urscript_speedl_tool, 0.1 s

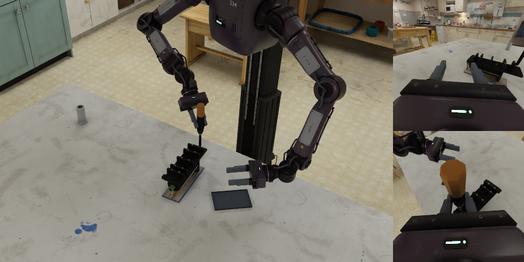R 29 1097 1477, 32 63 -71, -91 0 -41, 28. L 139 1164 1247, -100 8 -6, -5 5 100, 60. Base. Camera 1332, 1 61 79, 100 -1 0

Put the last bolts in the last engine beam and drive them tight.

speedl(in_tool([0.000, 0.000, 0.000, 0.00, 0.00, 0.00]), a=5) # right
rq_move(254) # right
speedl(in_tool([0.000, 0.000, 0.000, 0.00, 0.00, 0.00]), a=5) # left
rq_move(116) # left
set_base([0.000, 0.000, 0.00])
